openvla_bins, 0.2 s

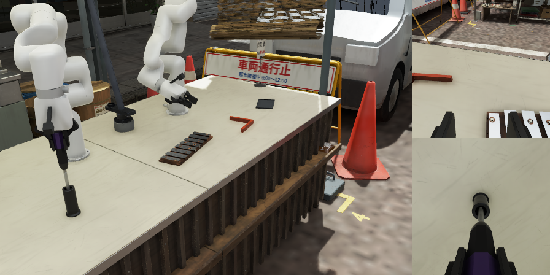R -454 13 1208, 2 92 40, -99 8 -14, 28. L -76 -169 1834, 85 48 -19, -40 39 -83, 50. Camera 757, -3 -91 -41

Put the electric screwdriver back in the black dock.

128 137 133 128 128 128 0 128 128 128 128 128 128 144
